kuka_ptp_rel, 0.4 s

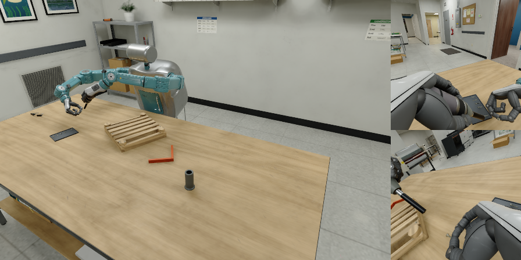R joints 112 51 -97 70 146 -61 12, 635 -199 108, -44 76 -48, 90 33 -30, 0, tips 18 39 106, 20 51 108, 7 45 63. L joints 126 21 -88 85 87 -48 73, 647 -66 233, -8 -63 -77, -98 18 -4, 25, tips 19 -27 123, 24 -67 124, 6 -67 124. Torso joints 104. Base. Camera 1487 1180 761, -75 -45 -49, -50 87 -2

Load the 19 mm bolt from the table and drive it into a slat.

R: PTP_REL {A1 -0.20, A2 -0.81, A3 0.25, A4 -1.89, A5 0.80, A6 -1.42, A7 0.16}
L: PTP_REL {A1 -1.30, A2 -2.46, A3 -1.66, A4 0.43, A5 -3.92, A6 4.24, A7 4.57}
L: GRIP(10.2)
